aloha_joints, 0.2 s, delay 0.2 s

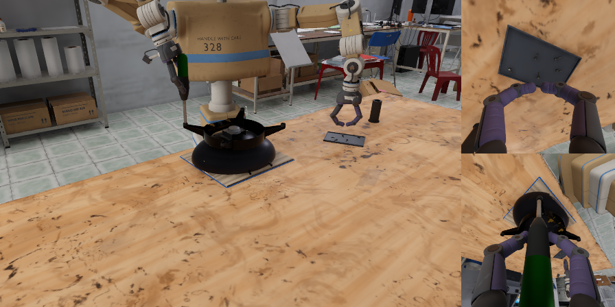R joints 134 46 -123 109 -56 27 4, 424 -242 251, 16 33 -93, -90 43 0, 25, tips 0 -21 145, 0 21 146. L joints 105 39 -130 83 -59 14 -152, 439 375 48, 0 0 -100, -28 -96 0, 6, tips 0 12 130, 0 -11 130. Torso joints 458. Base. Camera 1518 -424 542, -86 26 -43, 30 96 0
[1.826, 0.675, -2.274, 1.443, -1.027, 0.243, -2.655, 0.05, 0.000, 0.012, 0.130, 0.000, -0.011, 0.130, 2.332, 0.795, -2.139, 1.895, -0.977, 0.466, 0.061, 0.20, 0.000, -0.021, 0.145, 0.000, 0.021, 0.146, 0.458, 0.000, 0.000, 0.000]

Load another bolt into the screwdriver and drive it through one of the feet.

[1.825, 0.675, -2.274, 1.441, -1.027, 0.243, -2.656, 0.04, 0.000, 0.011, 0.130, 0.000, -0.010, 0.130, 2.326, 0.797, -2.140, 1.898, -0.974, 0.460, 0.060, 0.08, 0.000, 0.006, 0.132, 0.000, -0.017, 0.125, 0.458, 0.000, 0.000, 0.000]
